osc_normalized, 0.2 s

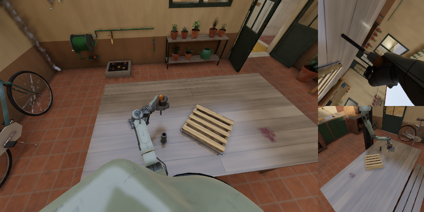R 509 433 203, 79 -61 -3, 61 79 -4, 0, tips 44 76 123, 27 49 78, 7 48 77, -13 45 71. Base. Head 50 50. Camera 80 59 845, 41 49 -77, 76 -64 0

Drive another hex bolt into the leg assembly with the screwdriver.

[-0.211, 0.164, -0.037, 0.004, 0.007, -0.051, 1.00, 0.000, 0.000, 0.000, 0.000, 0.000, 0.000, 0.000, 0.000, 0.000, 0.000, 0.000, 0.000, 0.000, 0.000, 0.000, 0.000, 0.000]
